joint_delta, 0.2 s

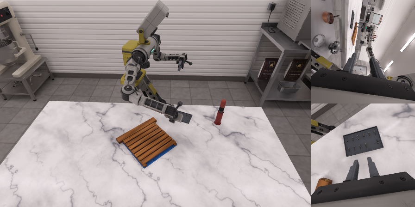R joints 48 75 -57 76 -63 78 -90, 423 -419 56, 8 56 -83, 99 -14 0, 26. L joints -10 33 5 114 122 -81 -167, 309 142 140, 0 -100 1, 0 1 100, 40. Torso joints 344. Base. Camera 585 -1324 987, -25 72 -65, 95 31 -1

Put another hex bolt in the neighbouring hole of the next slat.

R478462513503566476494500 B500500500
